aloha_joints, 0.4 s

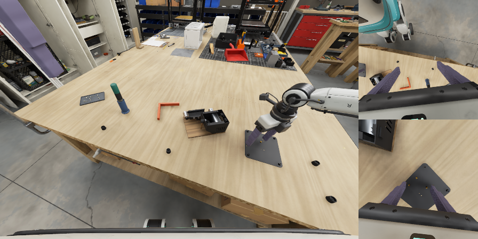R joints 105 62 -124 100 -86 68 18, 450 -366 32, 0 -1 -100, 29 -96 1, 84. L joints -7 140 38 98 144 -101 34, 343 277 425, 0 0 -100, 0 100 0, 128. Torso joints 306. Base. Head 0 48. Camera 149 0 513, 67 0 -74, 0 -100 0
[-0.123, 2.439, 0.662, 1.713, 2.507, -1.762, 0.598, 1.00, 1.832, 1.081, -2.172, 1.737, -1.508, 1.188, 0.317, 0.66, 0.306, 0.000, 0.000, 0.000, -0.002, 0.839]

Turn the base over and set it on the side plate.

[-0.123, 2.439, 0.662, 1.713, 2.507, -1.762, 0.598, 1.00, 1.810, 1.077, -2.175, 1.733, -1.519, 1.166, 0.321, 0.66, 0.306, 0.000, 0.000, 0.000, -0.001, 0.838]
